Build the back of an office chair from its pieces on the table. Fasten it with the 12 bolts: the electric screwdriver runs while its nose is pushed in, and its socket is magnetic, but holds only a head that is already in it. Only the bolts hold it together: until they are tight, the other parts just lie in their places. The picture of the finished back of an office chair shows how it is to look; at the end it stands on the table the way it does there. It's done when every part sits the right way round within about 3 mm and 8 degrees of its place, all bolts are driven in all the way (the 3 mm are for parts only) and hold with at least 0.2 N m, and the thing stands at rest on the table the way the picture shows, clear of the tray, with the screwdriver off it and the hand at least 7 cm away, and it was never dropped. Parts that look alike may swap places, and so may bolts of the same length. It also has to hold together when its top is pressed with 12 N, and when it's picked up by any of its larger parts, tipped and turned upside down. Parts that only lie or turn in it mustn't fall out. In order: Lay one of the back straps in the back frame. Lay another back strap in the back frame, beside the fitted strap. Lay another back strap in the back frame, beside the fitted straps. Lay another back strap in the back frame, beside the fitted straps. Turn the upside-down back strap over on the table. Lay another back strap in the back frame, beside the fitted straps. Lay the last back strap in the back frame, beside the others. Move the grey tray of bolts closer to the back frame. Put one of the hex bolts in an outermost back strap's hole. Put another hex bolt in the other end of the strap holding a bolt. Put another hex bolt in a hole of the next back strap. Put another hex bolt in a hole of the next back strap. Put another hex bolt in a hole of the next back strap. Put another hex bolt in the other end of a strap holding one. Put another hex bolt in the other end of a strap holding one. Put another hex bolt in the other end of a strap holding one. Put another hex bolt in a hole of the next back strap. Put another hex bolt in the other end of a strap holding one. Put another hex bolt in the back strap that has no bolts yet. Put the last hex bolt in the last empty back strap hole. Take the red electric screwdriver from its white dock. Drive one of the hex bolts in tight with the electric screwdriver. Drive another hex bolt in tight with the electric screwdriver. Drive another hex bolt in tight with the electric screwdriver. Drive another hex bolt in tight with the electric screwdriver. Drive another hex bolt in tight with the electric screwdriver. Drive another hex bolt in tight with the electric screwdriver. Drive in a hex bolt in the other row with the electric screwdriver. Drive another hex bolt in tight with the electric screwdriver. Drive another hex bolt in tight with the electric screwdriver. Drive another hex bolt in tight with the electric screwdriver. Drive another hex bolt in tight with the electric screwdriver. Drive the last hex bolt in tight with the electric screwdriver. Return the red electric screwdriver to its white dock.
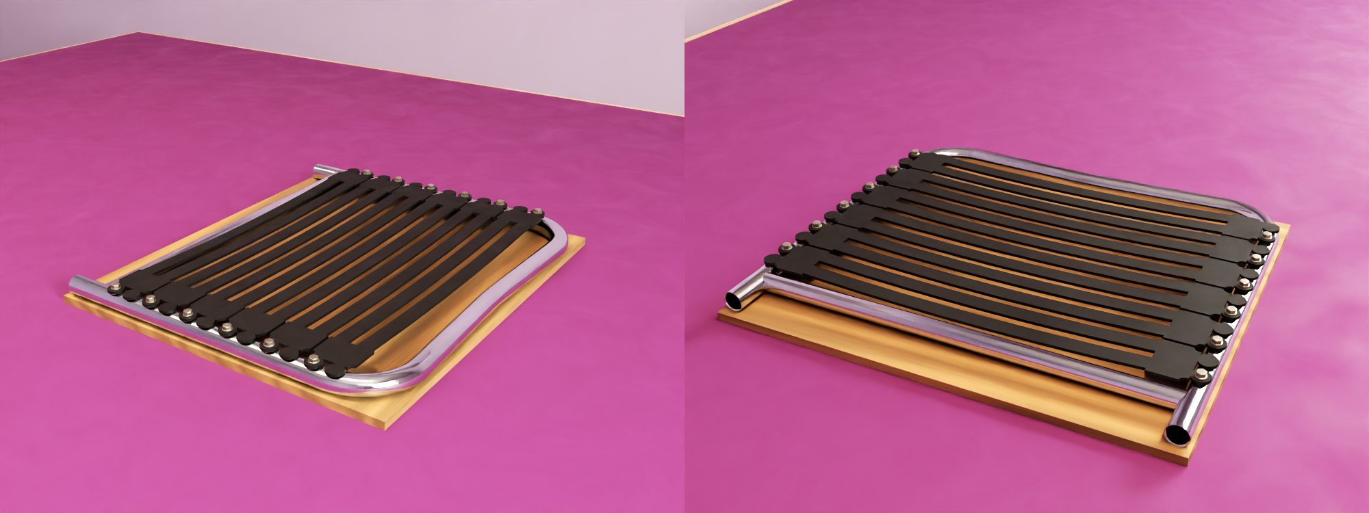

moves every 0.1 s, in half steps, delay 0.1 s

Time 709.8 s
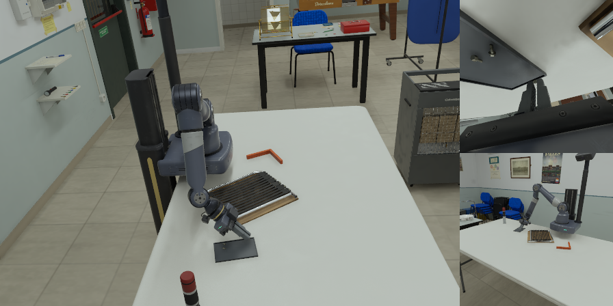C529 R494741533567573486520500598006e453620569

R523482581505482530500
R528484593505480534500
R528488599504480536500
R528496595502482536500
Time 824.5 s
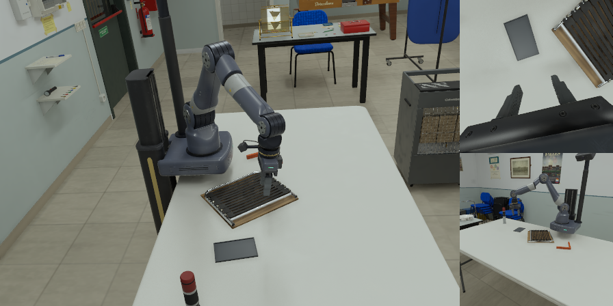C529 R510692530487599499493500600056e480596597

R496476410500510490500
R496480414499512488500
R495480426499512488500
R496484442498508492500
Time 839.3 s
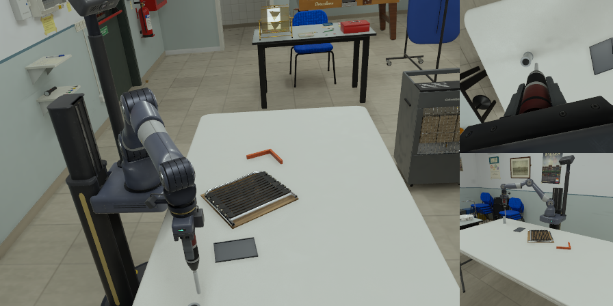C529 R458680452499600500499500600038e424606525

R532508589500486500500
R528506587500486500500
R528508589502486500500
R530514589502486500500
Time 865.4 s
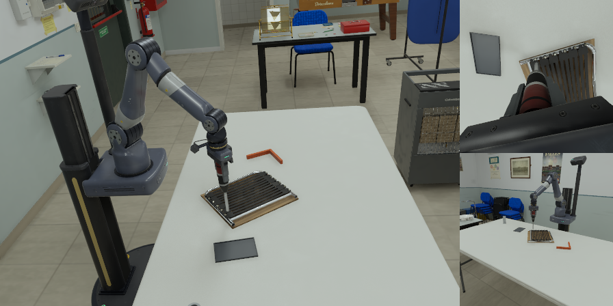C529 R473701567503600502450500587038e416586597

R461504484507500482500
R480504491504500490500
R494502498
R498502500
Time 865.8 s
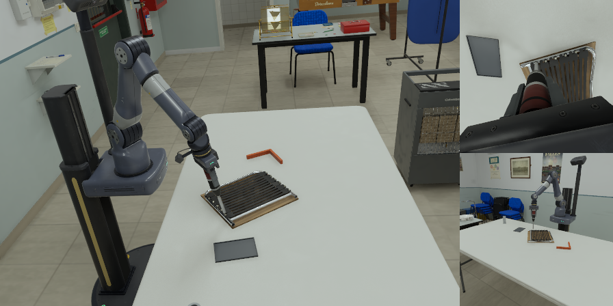C529 R465702564517598507450502587038e409584595

R498502502
R498502500
hold
hold
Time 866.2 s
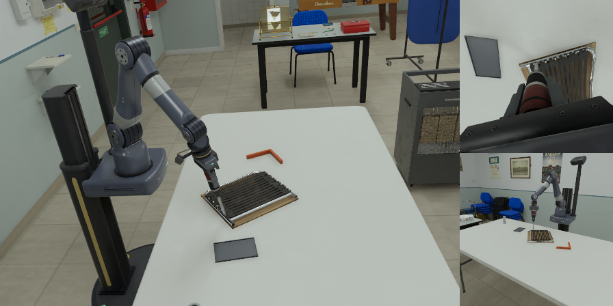C529 R465704564516598508450502587038e409584595

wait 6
R500498500
hold
R502500500
R500500500
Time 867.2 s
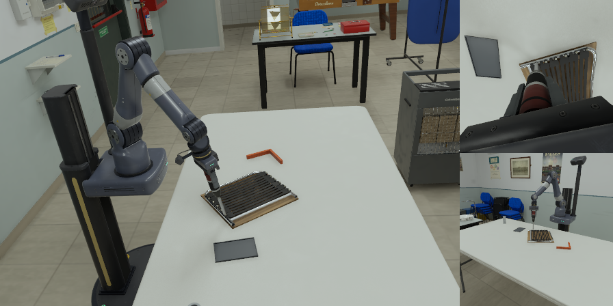C529 R465704564516598508450502587038e410584594

hold
R498500502
hold
R502500504498500502500
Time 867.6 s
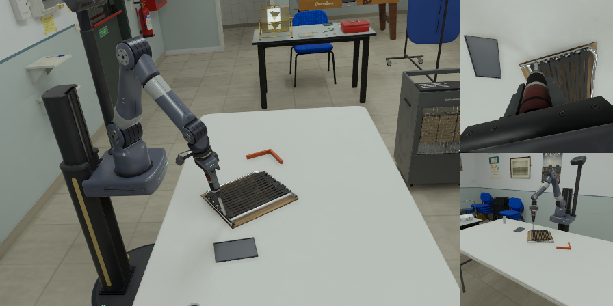C529 R466704564516598507450502587038e410584594

R510500508496500508500
R518500509497500512500
R520498509495500514500
R520498511495500514500
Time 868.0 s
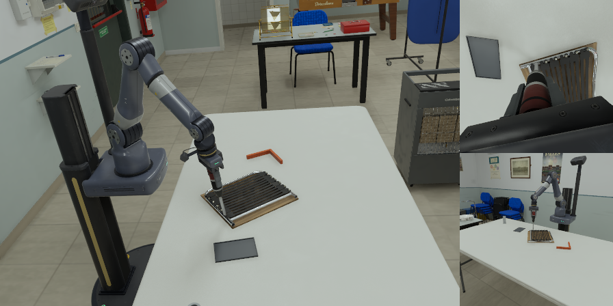C529 R468704565509600504450501587038e413585595

R520494511495500514500
R516492507495500512500
hold
hold
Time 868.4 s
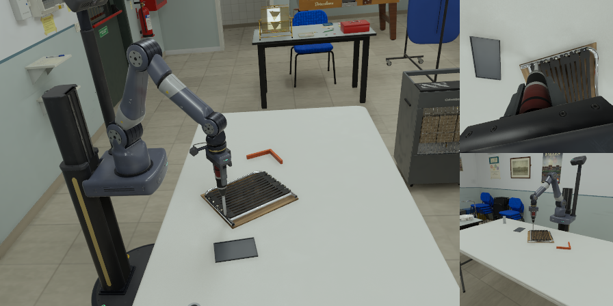C529 R472704567499600500450500587038e418587597

R498498500
hold
hold
hold
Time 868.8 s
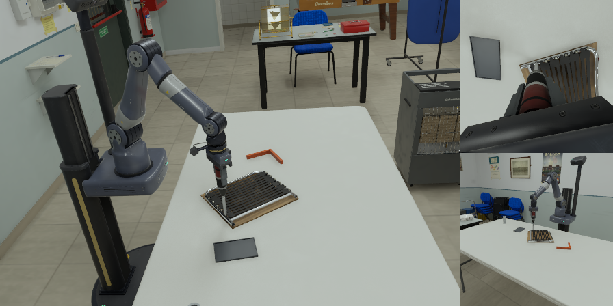C529 R472704567499600500450500587038e418587597

hold
hold
R498498500
R500500500
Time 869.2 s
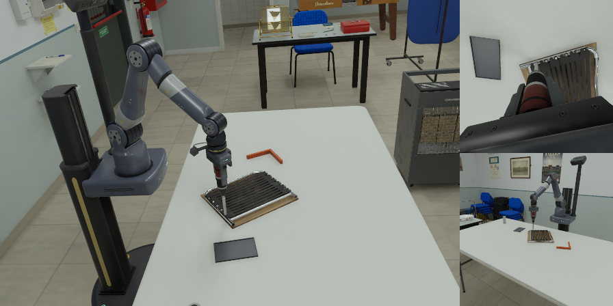C529 R472704567499600500450500587038e418587597

R500502500
R500502500
R500504500
R500506500
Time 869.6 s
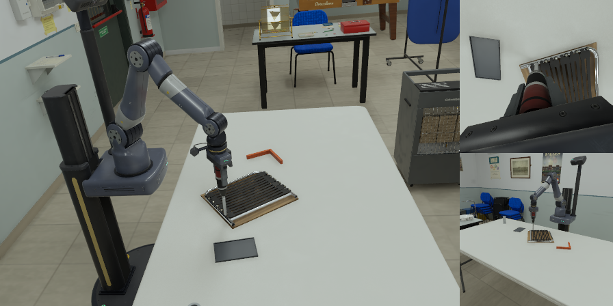C529 R472704567499600500450500587038e419587596

hold
R500504502
R500504502
R500506500
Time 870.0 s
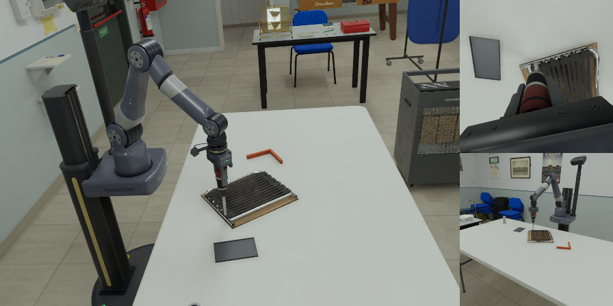C529 R473705567499600499450500587038e419588596

R500506500
hold
hold
R498504500
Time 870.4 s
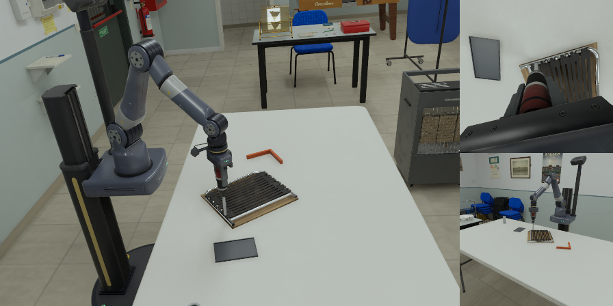C529 R473705567499600499450500587038e419588596

hold
hold
R500506500
hold
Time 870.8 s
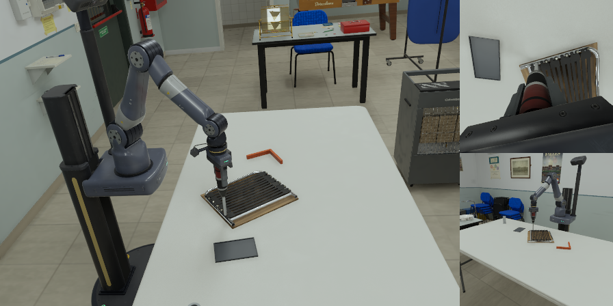C529 R472705567499600500450500587038e419588596

hold
hold
R498506500
hold
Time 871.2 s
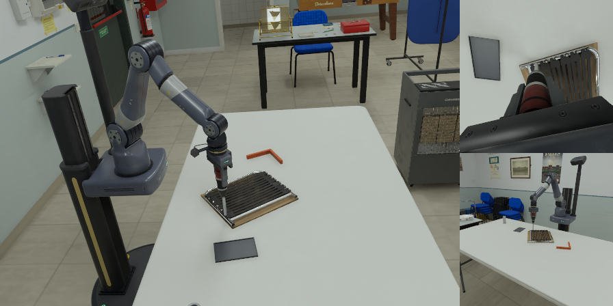C529 R472705567499600500450500587038e419588596

hold
hold
hold
R498504498
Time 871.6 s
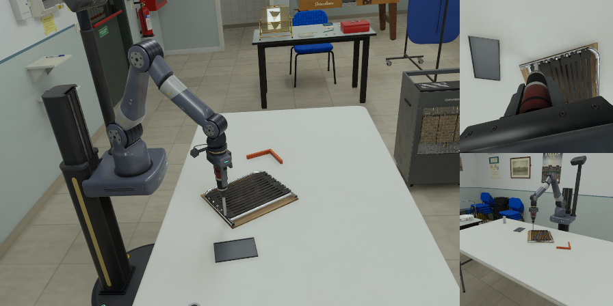C529 R472705567499600500450500587038e419588596

hold
R498506498
hold
hold
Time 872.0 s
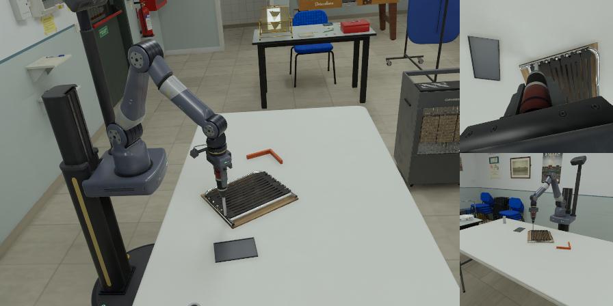C529 R472706567499600500450499587038e419588596

R500506500
hold
R502504500
hold
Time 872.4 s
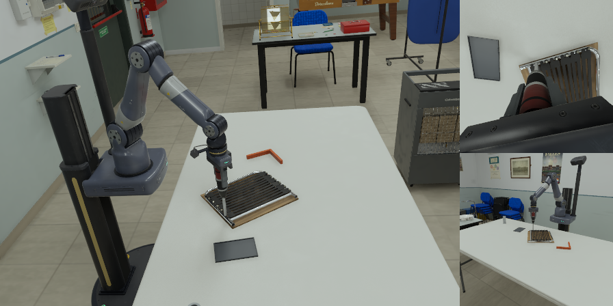C529 R472706567499600500450499587038e420588596

hold
hold
hold
hold
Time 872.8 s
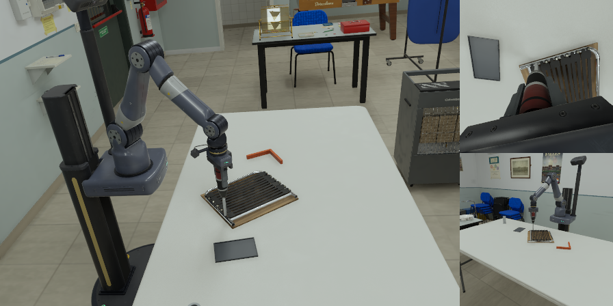C529 R472706567499600500450499587038e420588596

hold
R500502498500498498500
R500494498500492498500
R500488498500490498500
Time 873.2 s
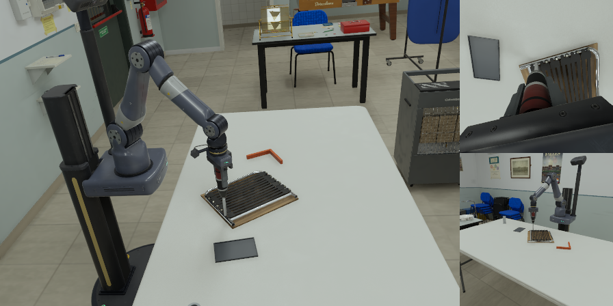C529 R472705567499600501449499586038e420588596

R500488500
R500486500
hold
R498496500
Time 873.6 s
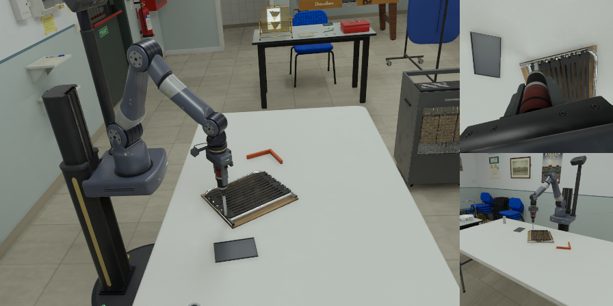C529 R473704567500600500446500584038e418587596

R498496500
hold
hold
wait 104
R498494502500504500500
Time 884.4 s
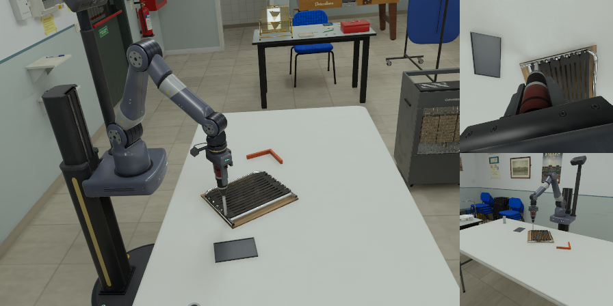C529 R473704567500600500446500584038e418587596

R498488502500508500500
R499486514496508504500
R501488530490504510500
R504494542489502513500
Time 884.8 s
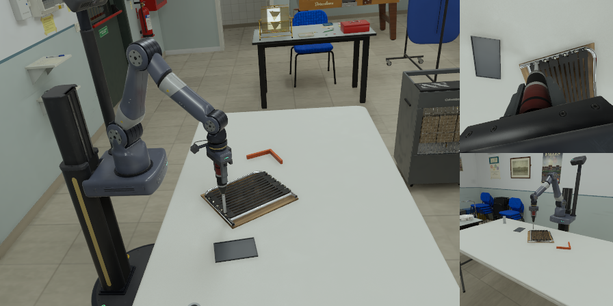C529 R473702569497600498450500587038e418587598

R502498544489500513500
R498500536492500510500
R495500522
R492500508
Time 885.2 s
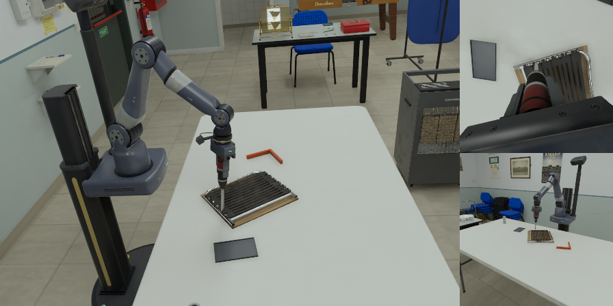C529 R473702577489599491450502587038e421587603

R494500502
R496500498
R498500498
hold
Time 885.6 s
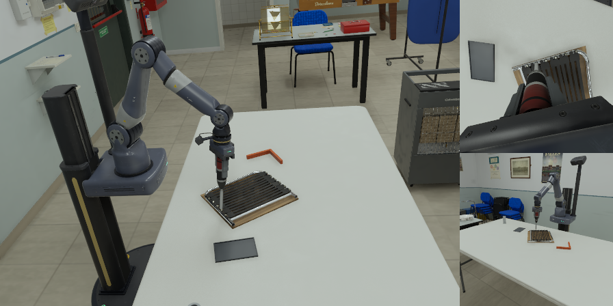C529 R472703578489599491450502587038e420587603

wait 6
R498498500
R498500498
R498500498
R498500500
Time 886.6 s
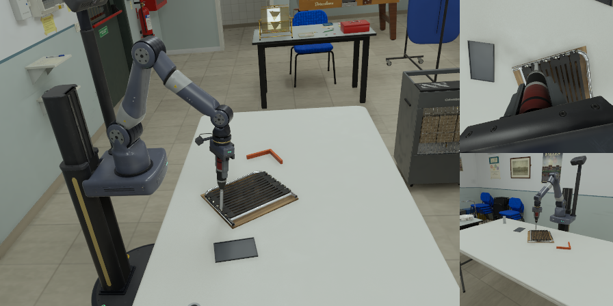C529 R472703577489599491450502587038e421587603

R498500500
R498500500
hold
R496498498
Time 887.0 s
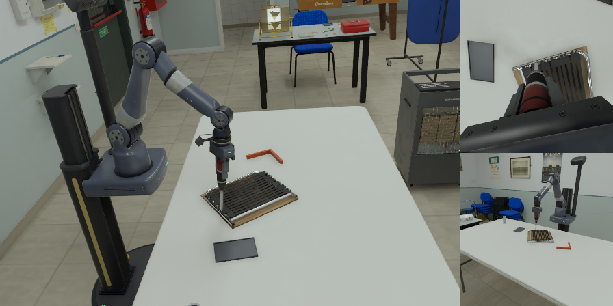C529 R472704577489599491450502587038e421587603

R494498496502500498500
R490498492506500494500
R486496491508500492500
R486498489508500490500
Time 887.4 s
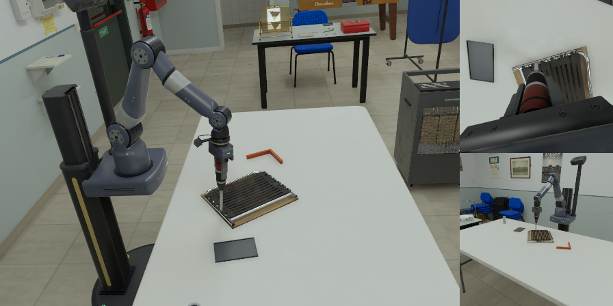C529 R471704577491599493450501587038e420587602

R486498489508500490500
R486500489508500492500
R490500492
hold
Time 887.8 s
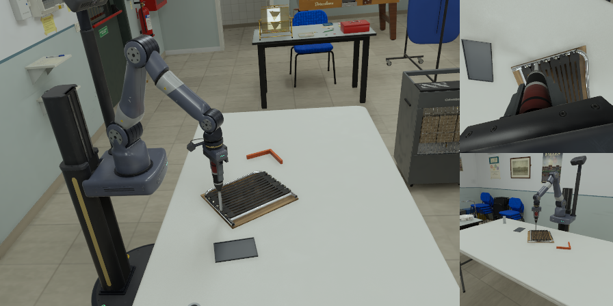C529 R468704574499600500450500587038e415585600

hold
hold
hold
hold
hold
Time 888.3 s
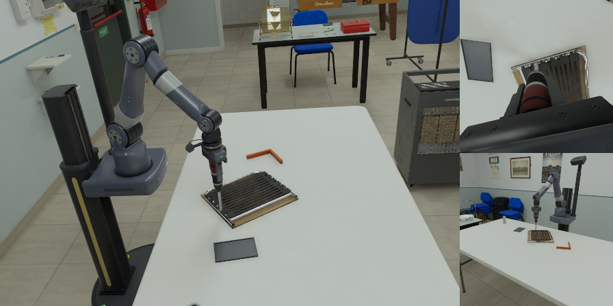C529 R468704574500600500450499587038e415585600

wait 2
R498502500
R498504500
R498506500
R498506500
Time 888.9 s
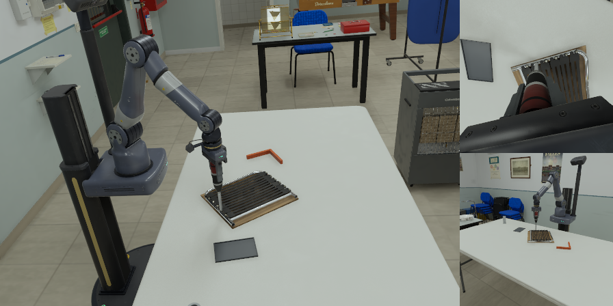C529 R468704574500600500450500587038e415585600

R500506500
R500504500
R498502502
R496500500
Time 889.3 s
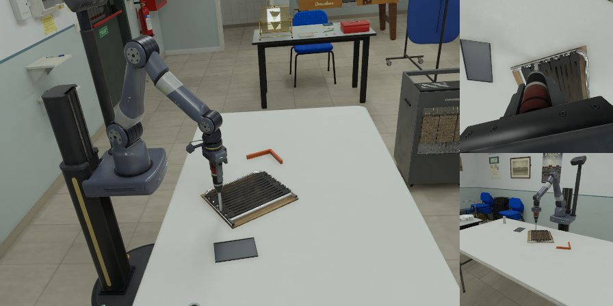C529 R468705574499600500450499587038e416585600

hold
R500502498
hold
R500502500
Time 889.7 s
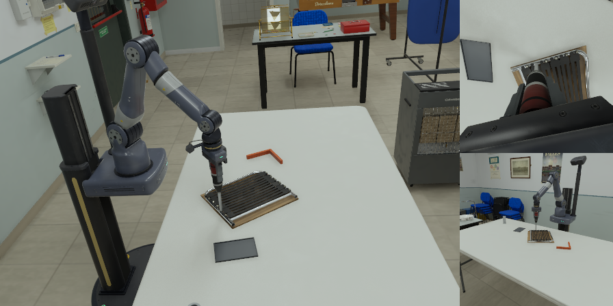C529 R468704574499600500450500587038e415585600

hold
R500504500
hold
R500504500
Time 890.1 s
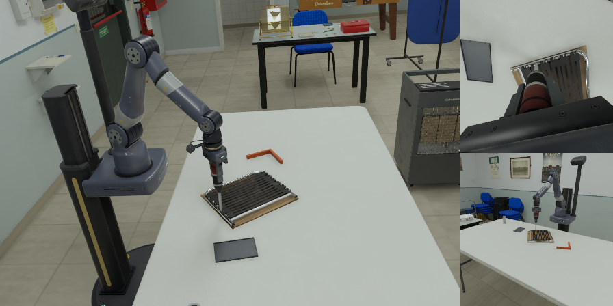C529 R468705574499600500450499587038e416585600

R498504500
hold
hold
R498504500
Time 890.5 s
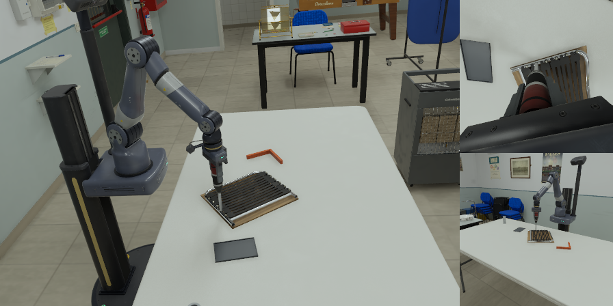C529 R468705574499600500450500587038e416585600

hold
R498504498
hold
R498504500
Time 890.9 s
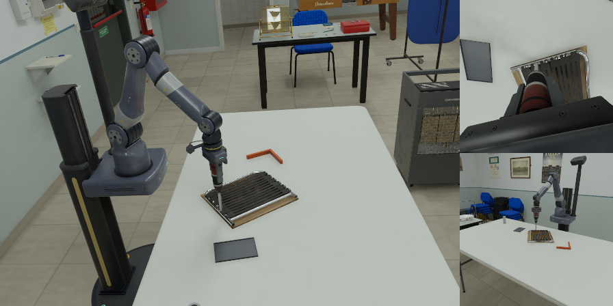C529 R468705574499600500450499586038e416585600

hold
hold
R498504500
R498506500
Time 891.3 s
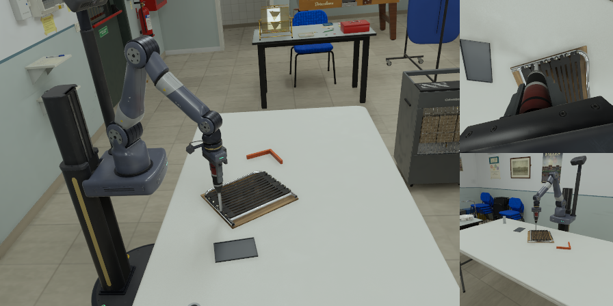C529 R468705574499600500450500587038e416585600

hold
hold
hold
hold
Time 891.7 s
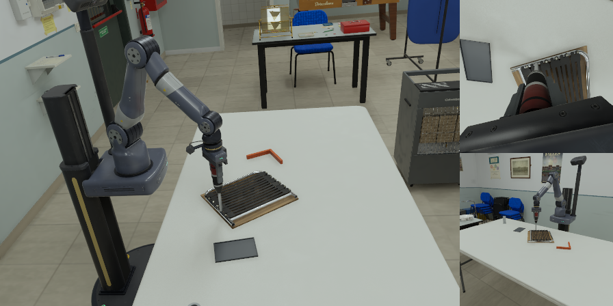C529 R468705574499600500450500587038e416585600

hold
R496504500
R496506500
hold
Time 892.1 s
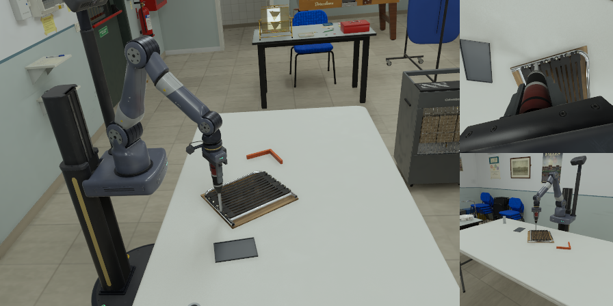C529 R468706574500600500450500586038e416585600

hold
hold
hold
R498506500
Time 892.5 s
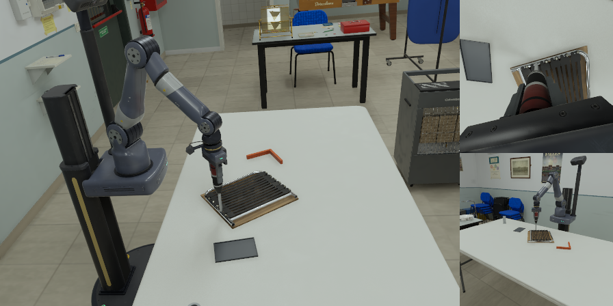C529 R468706574500600500450500587038e416585600

hold
hold
hold
hold
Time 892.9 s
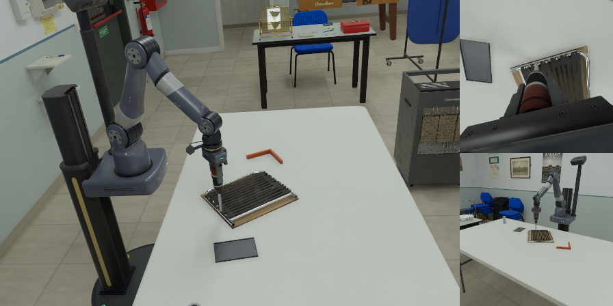C529 R468706574499600500450500586038e416586600

hold
hold
R498502500500498500500
R498494500500494500500
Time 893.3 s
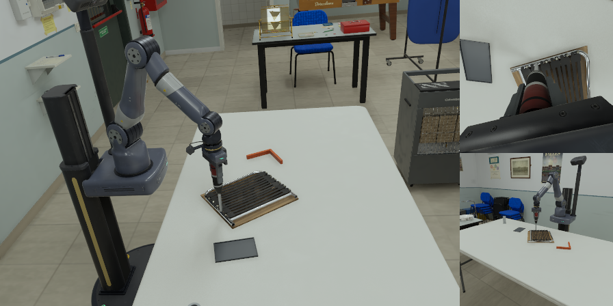C529 R468706574499600500450500586038e416586600

R498490500500492500500
R498488500500494500500
R500486500
hold
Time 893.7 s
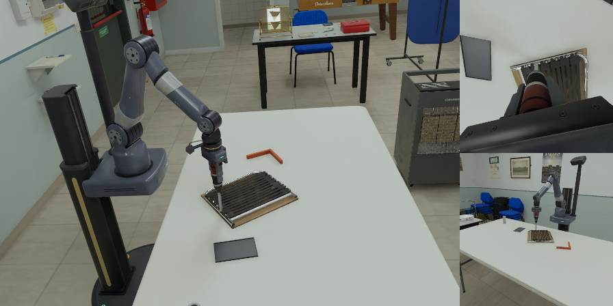C529 R468704574500600500446500584038e415585600

hold
hold
hold
hold
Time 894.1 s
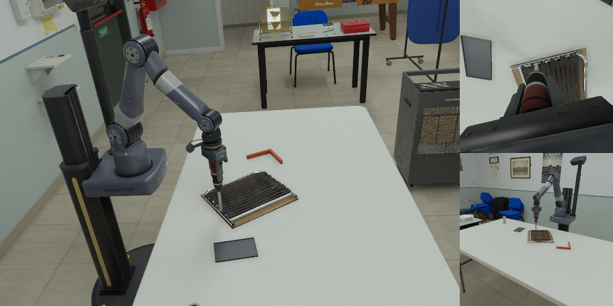C529 R468704574499600500446500584038e415585600

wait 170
R498494500500504500500
R496488502500508500500
R492486510500508500500
R487488521
